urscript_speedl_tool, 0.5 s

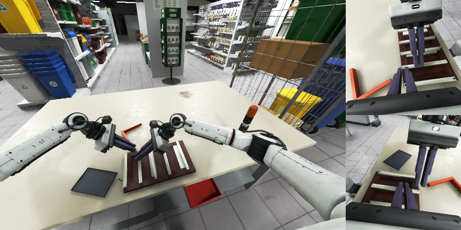R -161 486 308, -71 67 -21, -28 0 96, 7. L -200 483 353, 57 80 16, 28 0 -96, 12. Base. Head -16 38. Camera 531, 0 61 79, 100 0 0

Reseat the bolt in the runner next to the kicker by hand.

speedl(in_tool([-0.014, 0.001, 0.015, 0.00, -0.01, 0.01]), a=5) # right
rq_move(238) # right
speedl(in_tool([-0.004, -0.002, 0.006, 0.00, 0.00, 0.00]), a=5) # left
rq_move(232) # left
set_base([0.000, 0.000, 0.000])
set_head([0.00, 0.00])
